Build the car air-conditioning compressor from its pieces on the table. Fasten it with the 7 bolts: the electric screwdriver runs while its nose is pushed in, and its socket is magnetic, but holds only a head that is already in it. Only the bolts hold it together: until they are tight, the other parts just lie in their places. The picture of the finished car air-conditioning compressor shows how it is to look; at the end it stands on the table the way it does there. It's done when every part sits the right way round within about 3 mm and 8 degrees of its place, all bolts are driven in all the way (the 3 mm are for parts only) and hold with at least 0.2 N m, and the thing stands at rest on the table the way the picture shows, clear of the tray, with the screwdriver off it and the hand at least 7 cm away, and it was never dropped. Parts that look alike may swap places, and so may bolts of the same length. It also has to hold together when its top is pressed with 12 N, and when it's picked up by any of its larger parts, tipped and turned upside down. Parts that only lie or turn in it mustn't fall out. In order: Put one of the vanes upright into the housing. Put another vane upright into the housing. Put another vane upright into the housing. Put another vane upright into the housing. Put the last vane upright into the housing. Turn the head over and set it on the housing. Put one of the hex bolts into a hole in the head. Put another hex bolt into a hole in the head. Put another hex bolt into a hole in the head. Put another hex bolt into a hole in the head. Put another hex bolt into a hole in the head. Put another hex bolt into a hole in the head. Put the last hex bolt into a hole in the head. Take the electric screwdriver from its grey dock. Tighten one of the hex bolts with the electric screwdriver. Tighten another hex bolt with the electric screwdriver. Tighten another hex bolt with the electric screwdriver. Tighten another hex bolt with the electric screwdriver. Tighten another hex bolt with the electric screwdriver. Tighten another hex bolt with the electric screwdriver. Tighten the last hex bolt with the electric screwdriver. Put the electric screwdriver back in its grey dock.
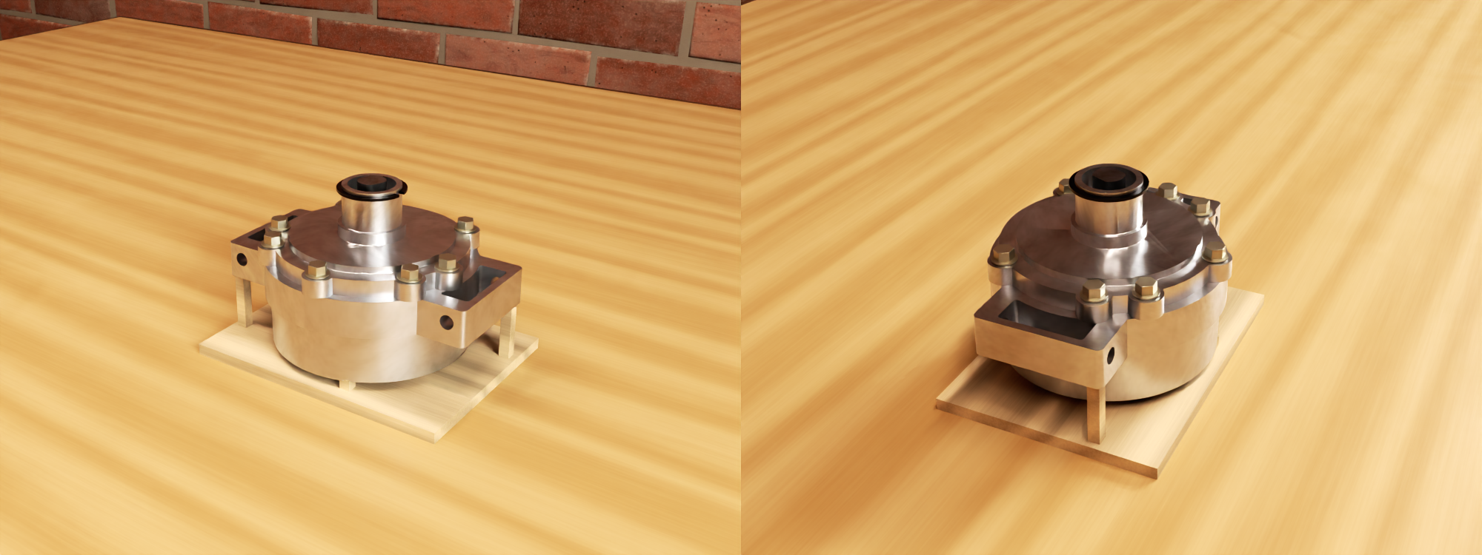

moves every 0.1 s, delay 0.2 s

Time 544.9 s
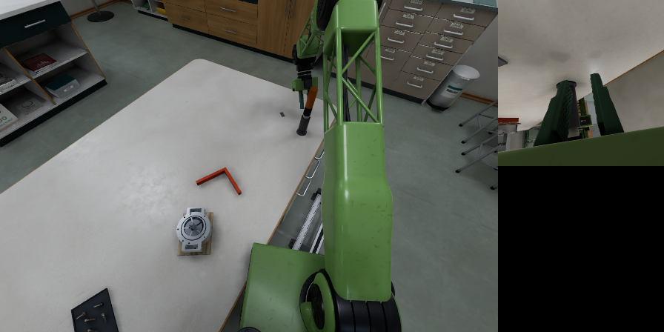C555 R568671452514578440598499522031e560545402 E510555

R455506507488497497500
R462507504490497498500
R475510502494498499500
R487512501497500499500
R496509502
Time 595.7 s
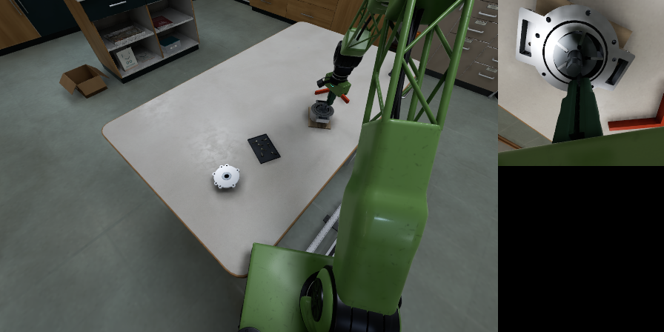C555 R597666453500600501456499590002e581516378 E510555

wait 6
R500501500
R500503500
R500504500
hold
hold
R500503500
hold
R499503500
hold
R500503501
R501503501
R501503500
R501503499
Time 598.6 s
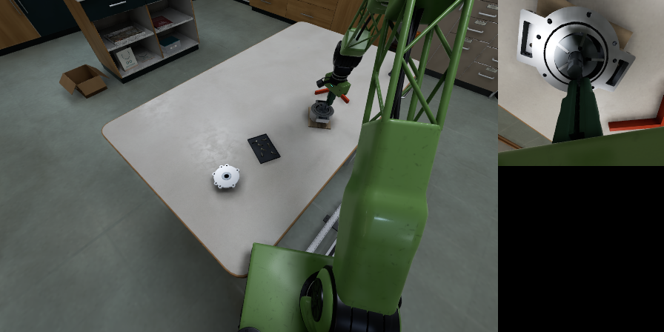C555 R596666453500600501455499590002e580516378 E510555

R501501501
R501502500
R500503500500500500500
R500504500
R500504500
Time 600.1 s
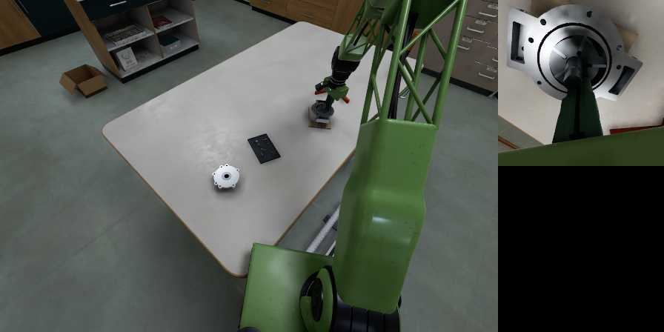C555 R596671453500600501455499590002e581519381 E510555

R500505500
R500506500
R500506500499500500500
R500505500
hold
R500504499
hold
R500500500500500500500
hold
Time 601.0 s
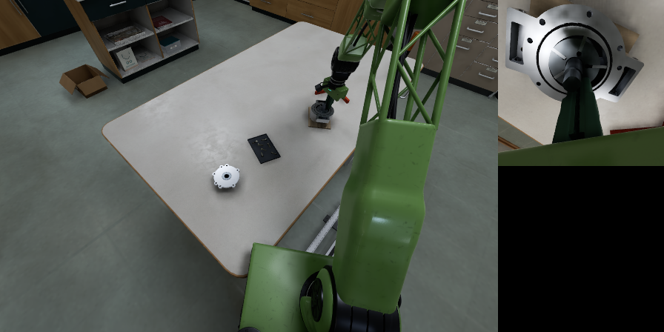C555 R596671453500600500455500590002e581520381 E510555

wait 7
R501499501
R502499502501500500500
R501499501
R500499501501500501514
R500499500500500500504
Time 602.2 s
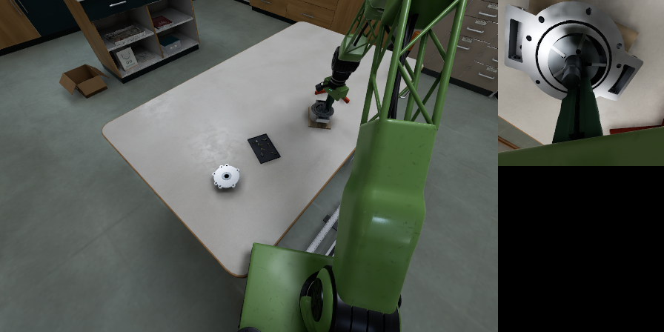C555 R597671453500600501455499589002e581519381 E510555

R500499500
R500499500
R501496500500500500517
R502488500
R502481501500500500531
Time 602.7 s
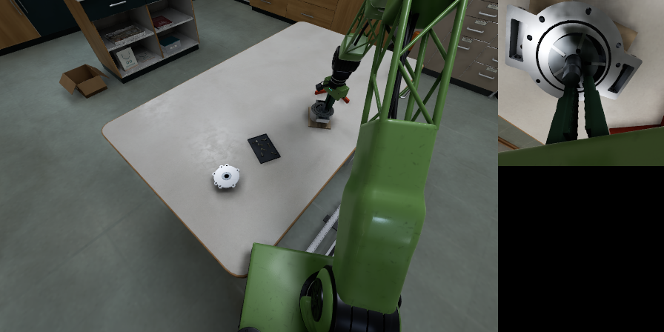C555 R597670453500600501455499589010e581519380 E510555

R502479502
R502484502500500500507
R502490501
R501494500
hold
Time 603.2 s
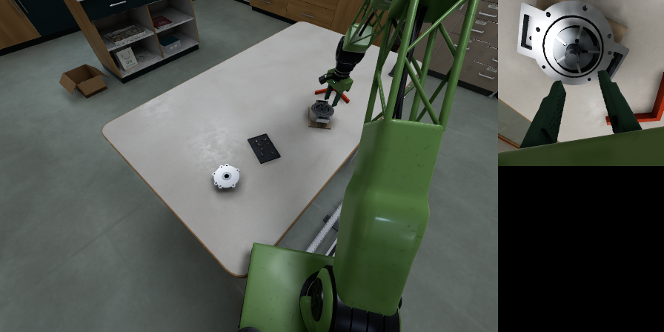C555 R598662454500600501455499589045e581515377 E510555

hold
hold
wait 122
R500494501
R500487501
R501484501
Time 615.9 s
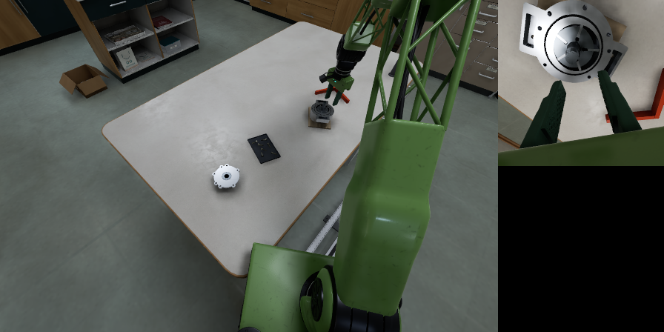C555 R598661454500600501455499589045e581514376 E510555

R502487501
R502491500
R501494500
R500497500
R500499500
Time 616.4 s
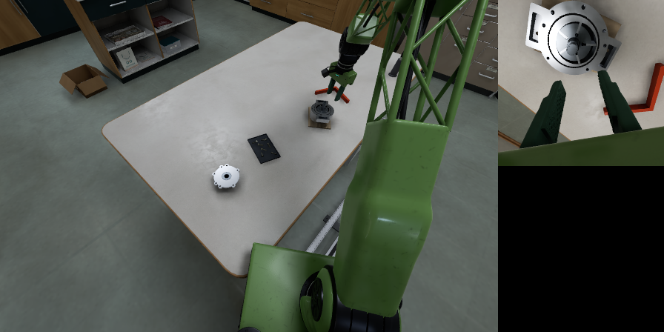C555 R599654454500600501455499589045e581511373 E510555

hold
hold
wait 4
B497502502
B491506506
B481513511
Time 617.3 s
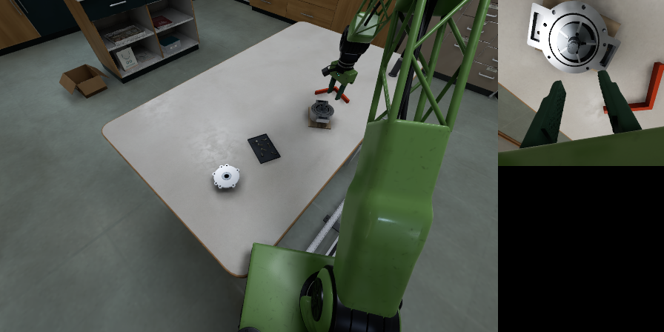C555 R599654454500600501455499589045e581511373 E510555

B471519516
B463525522
B457530526
B452535529
B449539531
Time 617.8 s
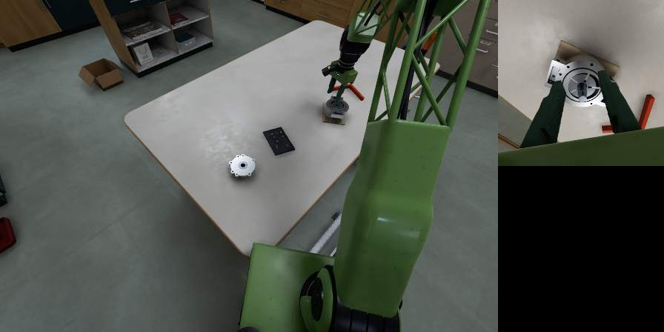C555 R599654454499600501455499589045e584511374 E510555

B447541532
B448542533
B452542532
B456541530
B461538527
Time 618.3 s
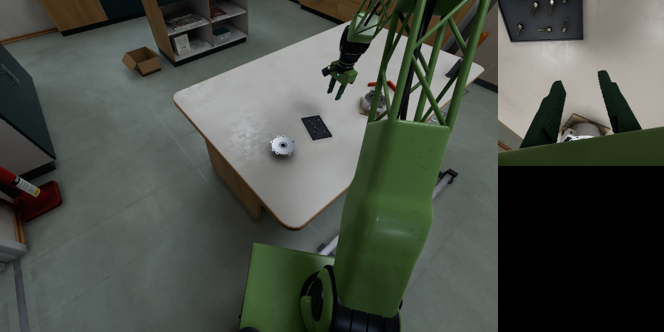C555 R599653454500600501455499589045e585511374 E510555

B467533523
B474527518
B482519513
B490511508
hold
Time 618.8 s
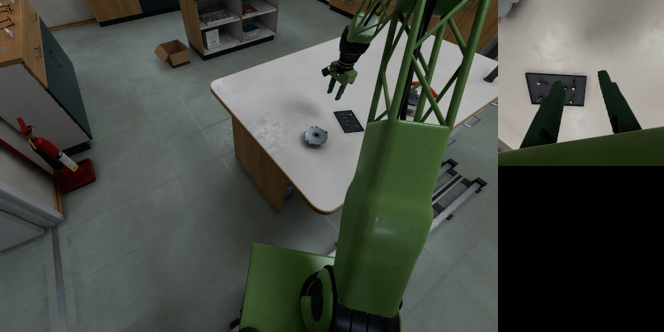C555 R599653454500600501455499589045e583511373 E510555

hold
hold
hold
hold
hold
